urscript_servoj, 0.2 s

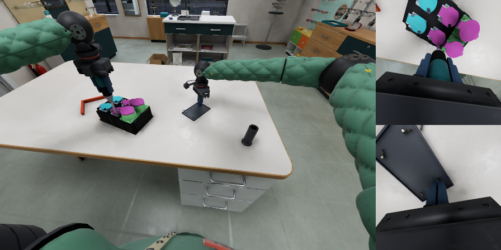R joints 93 23 -104 90 -87 77 -55, 820 18 15, 0 0 -100, 85 52 0, 2. L joints 97 75 -83 124 98 -100 49, 602 410 218, 0 1 -100, 0 -100 -1, 36. Torso joints 525. Base. Camera 142 13 525, 69 8 -72, 12 -99 0
servoj([1.6269, 0.3960, -1.8068, 1.5670, -1.5198, 1.3487, -0.9607]) # right
rq_move(251) # right
servoj([1.6869, 1.3053, -1.4493, 2.1556, 1.7114, -1.7480, 0.8594]) # left
rq_move(172) # left
set_torso([0.525])
set_base([0.000, 0.000, 0.0000])

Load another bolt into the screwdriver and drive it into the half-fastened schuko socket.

servoj([1.6283, 0.3999, -1.8015, 1.5715, -1.5148, 1.3480, -0.9523]) # right
rq_move(248) # right
servoj([1.6914, 1.3039, -1.4432, 2.1522, 1.7207, -1.7544, 0.8593]) # left
rq_move(186) # left
set_base([0.000, 0.000, -0.0001])
